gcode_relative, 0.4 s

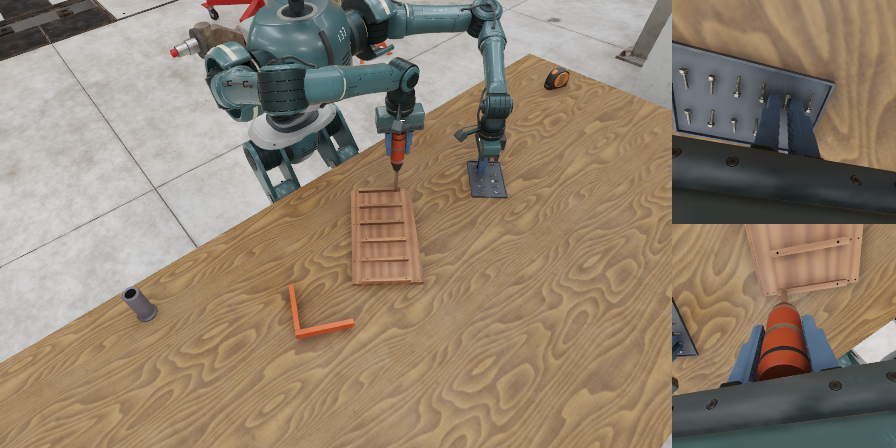R 345 50 163, 1 0 -100, -57 -82 -1, 36. L 446 297 15, 0 0 -100, -73 68 0, 10. Base. Camera 920 -545 851, -54 36 -76, 62 78 -7

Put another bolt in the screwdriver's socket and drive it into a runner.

T1 G91 G1 X0.0 Y0.0 Z0.0 A0.0 B0.0 C0.0 S0.0
T2 G91 G1 X-0.4 Y0.1 Z-1.2 A0.0 B0.0 C0.0 S0.0
